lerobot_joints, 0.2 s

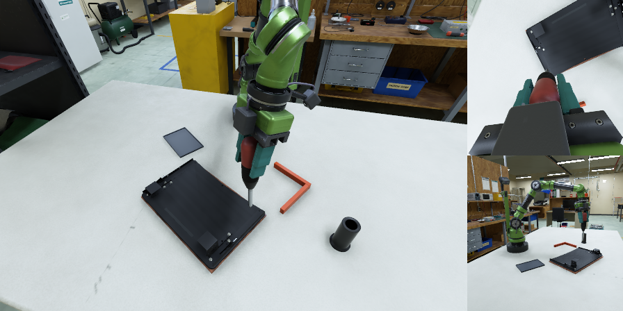R joints 13 28 -23 75 -24 84 30, 421 -276 233, 2 -22 -97, -100 -5 -1, 41. Camera 678 -441 542, -65 33 -69, 47 88 -2
{"j1.pos": 13.2, "j2.pos": 28.1, "j3.pos": -23.1, "j4.pos": 74.8, "j5.pos": -23.6, "j6.pos": 83.7, "j7.pos": 30.1, "grip.pos": 43}

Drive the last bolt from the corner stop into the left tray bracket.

{"j1.pos": 18.0, "j2.pos": 35.6, "j3.pos": -25.3, "j4.pos": 64.3, "j5.pos": -22.5, "j6.pos": 88.6, "j7.pos": 32.5, "grip.pos": 33}
